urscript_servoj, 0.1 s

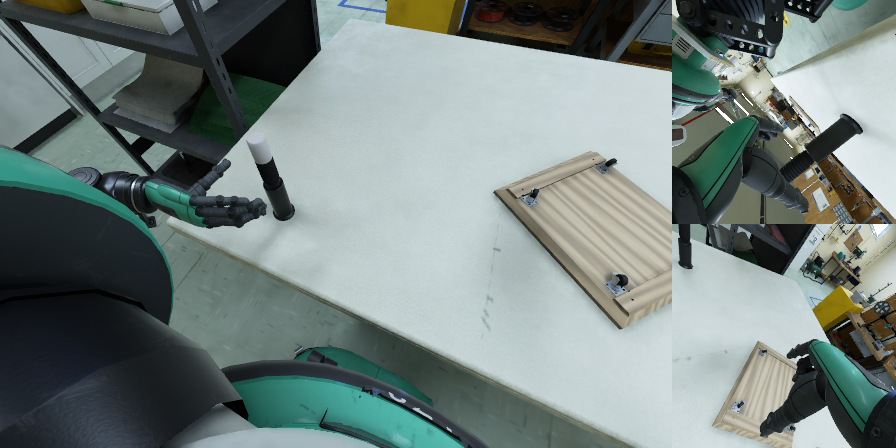R joints 76 81 -57 114 100 -66 -13, 470 -271 261, 0 0 -100, 71 70 0, 72, tips 15 -12 123, 15 105 124, 6 44 74, -10 40 66, -21 39 60. L joints -41 32 42 113 -49 80 -6, 317 345 129, 90 -42 -10, 43 89 15, 96, tips 15 13 123, 21 -106 124, 4 -106 125, -12 -107 121, -29 -105 102. Torso joints 237. Base. Head 27 52. Camera 122 34 513, 44 28 -85, 45 -89 -6
servoj([1.3348, 1.4052, -0.9898, 1.9921, 1.7431, -1.1536, -0.2217]) # right
rq_move(64) # right
set_thumb([0.015, -0.012, 0.123]) # right
set_index([0.015, 0.105, 0.124]) # right
set_middle([0.006, 0.044, 0.074]) # right
set_ring([-0.010, 0.040, 0.066]) # right
set_little([-0.021, 0.039, 0.060]) # right
servoj([-0.7152, 0.5544, 0.7363, 1.9781, -0.8606, 1.3903, -0.1060]) # left
rq_move(0) # left
set_thumb([0.015, 0.013, 0.123]) # left
set_index([0.021, -0.106, 0.124]) # left
set_middle([0.004, -0.106, 0.125]) # left
set_ring([-0.012, -0.107, 0.121]) # left
set_little([-0.029, -0.105, 0.102]) # left
set_torso([0.237])
set_base([0.000, 0.000, 0.0000])
set_head([0.4696, 0.9076])

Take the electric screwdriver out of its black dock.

set_middle([0.006, 0.043, 0.074]) # right
servoj([-0.7012, 0.5653, 0.7227, 1.9783, -0.8643, 1.3759, -0.0973]) # left
set_thumb([0.016, 0.012, 0.123]) # left
set_ring([-0.013, -0.106, 0.121]) # left
